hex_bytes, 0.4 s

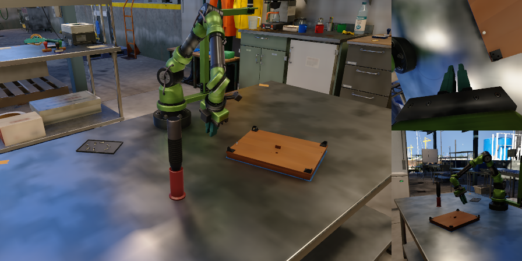R 49 451 1016, -7 91 41, 62 36 -69, 11. Camera 534, -1 40 91, 100 2 0

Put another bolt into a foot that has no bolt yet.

41763A7D87CF834CBCE20
